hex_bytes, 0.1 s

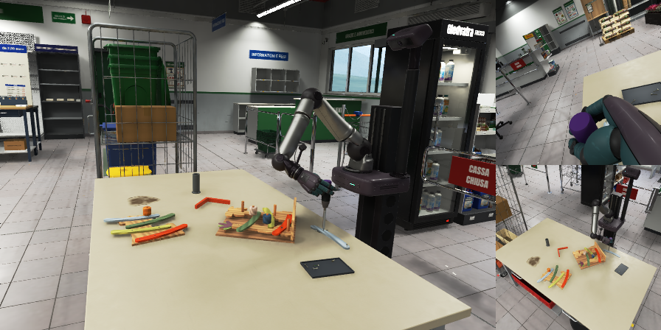R 348 390 1331, 86 49 12, 13 1 -99, 3, tips 16 40 123, 23 59 125, 6 59 124, -10 43 56, -22 42 51. Base. Camera 573, 1 22 98, 100 -3 0

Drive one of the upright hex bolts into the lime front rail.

7F58218118177FE826FFF800800800800800800800800800800800800800800800800800800
